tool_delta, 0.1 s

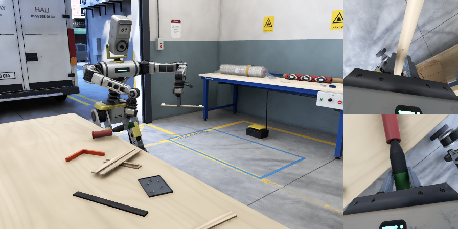R -278 481 1641, -27 96 -4, -16 0 99, 37. L 49 424 2002, 0 100 0, -18 0 -98, 26. Base. Camera 1306, 0 24 97, 100 1 0

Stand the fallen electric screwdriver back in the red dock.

R516500477500493500463 L499499500500500500490 B500500500
